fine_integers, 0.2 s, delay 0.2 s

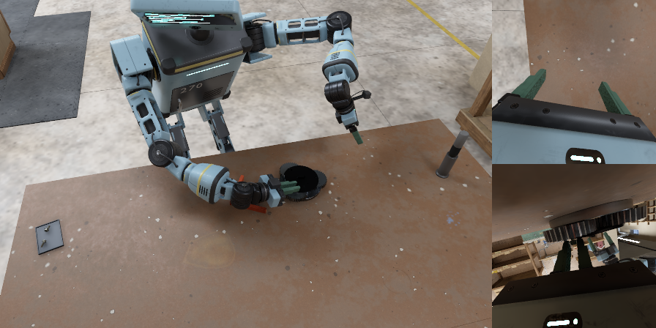R 635 109 53, 7 97 -25, -100 8 2, 14. L 559 436 116, 27 43 -86, 85 -53 1, 101. Base. Camera 1313 -437 1078, -61 32 -73, 47 88 -1
63488,10879,5259,-13180,14478,10395,1357,55941,43590,11584,-24526,-13716,-6781,10128,0,0,0

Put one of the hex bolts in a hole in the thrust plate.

63487,10879,5160,-13180,14478,10395,2857,55951,43595,11586,-24577,-13727,-6736,10128,0,-7,-1
